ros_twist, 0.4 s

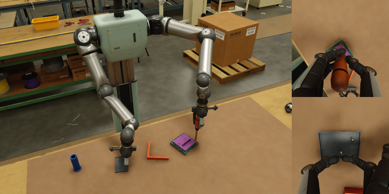R 550 -174 25, -9 -13 -99, -98 18 7, 6, tips 0 -13 128, 23 102 129, 0 11 130, -23 103 129. L 574 297 183, -4 -1 -100, 95 -31 -4, 22, tips 0 22 145, 23 4 141, 0 -18 146, -23 -11 147. Base. Camera 1501 -323 1190, -77 25 -59, 34 94 -5

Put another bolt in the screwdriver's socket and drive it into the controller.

right_twist: {linear: {x: 0.000, y: 0.000, z: 0.000}, angular: {x: 0.00, y: 0.00, z: 0.00}}
right_gripper: {position: 0.007}
right_thumb: {thumb_x: 0.000, thumb_y: 0.000, thumb_z: 0.000}
right_index: {index_x: 0.000, index_y: 0.000, index_z: 0.000}
right_middle: {middle_x: 0.000, middle_y: 0.000, middle_z: 0.000}
right_ring: {ring_x: 0.000, ring_y: 0.000, ring_z: 0.000}
left_twist: {linear: {x: 0.001, y: 0.001, z: -0.006}, angular: {x: 0.00, y: 0.00, z: 0.00}}
left_gripper: {position: 0.007}
left_thumb: {thumb_x: 0.000, thumb_y: 0.000, thumb_z: 0.000}
left_index: {index_x: 0.000, index_y: 0.000, index_z: 0.000}
left_middle: {middle_x: 0.000, middle_y: 0.000, middle_z: 0.000}
left_ring: {ring_x: 0.000, ring_y: 0.000, ring_z: 0.000}
cmd_vel: {linear: {x: 0.000, y: 0.000}, angular: {z: 0.000}}
